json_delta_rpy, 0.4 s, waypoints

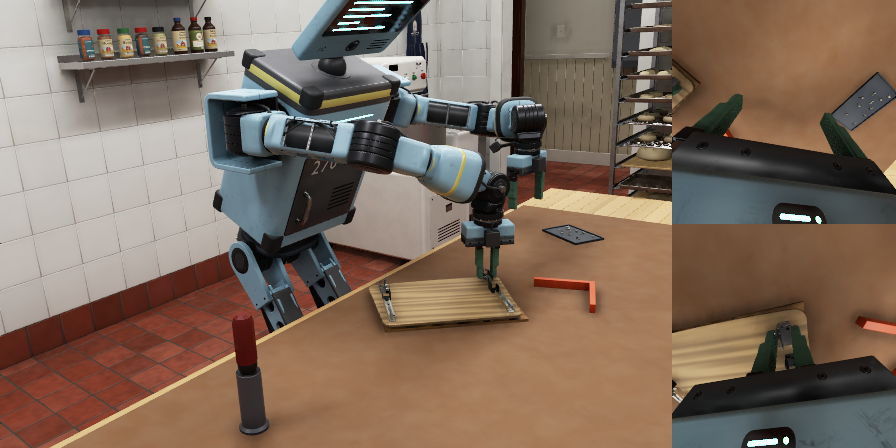R 506 49 798, -2 1 -100, 72 70 -1, 21. L 484 299 913, 0 0 -100, 13 99 0, 109. Base. Camera 1176 -1210 1352, -64 71 -29, 75 65 -6

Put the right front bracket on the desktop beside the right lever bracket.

{"right": {"position": {"x": 0.4, "y": -0.7, "z": -7.0}, "rotation": {"roll": 0.3, "pitch": 0.5, "yaw": 0.3}, "grip": 0.00}, "left": {"position": {"x": 0.2, "y": 0.3, "z": -0.1}, "grip": 1.00}, "base": {"forward": -0.1, "left": -0.3, "turn_left": 0.0}}
